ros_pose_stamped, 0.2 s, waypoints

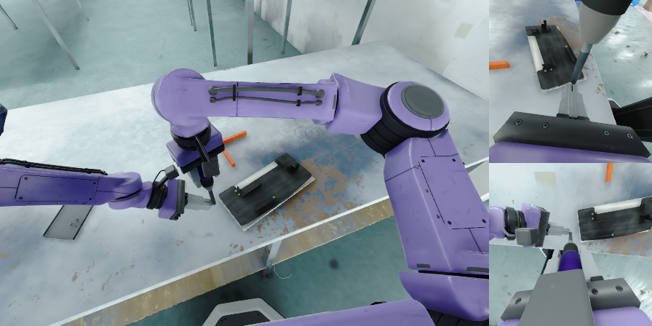R 418 40 231, 1 -3 -100, 50 -86 3, 37. L 420 56 89, 1 -82 -57, -100 -1 0, 0. Base. Camera 125 -11 636, 61 -8 -78, -14 -99 0
right_pose: {position: {x: 0.4184, y: 0.0396, z: 0.2314}, orientation: {x: 0.965, y: 0.260, z: 0.003, w: 0.015}}
right_gripper: {position: 0.0368}
left_pose: {position: {x: 0.4203, y: 0.0564, z: 0.0888}, orientation: {x: 0.629, y: -0.625, z: 0.329, w: 0.324}}
left_gripper: {position: 0.0004}
base: {forward: 0.0000, left: 0.0000, turn_left: 0.000}

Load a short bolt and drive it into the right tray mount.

right_pose: {position: {x: 0.4187, y: 0.0410, z: 0.2316}, orientation: {x: 0.965, y: 0.260, z: 0.005, w: 0.012}}
right_gripper: {position: 0.0007}
left_pose: {position: {x: 0.4203, y: 0.0573, z: 0.0886}, orientation: {x: 0.629, y: -0.624, z: 0.329, w: 0.326}}
left_gripper: {position: 0.0053}
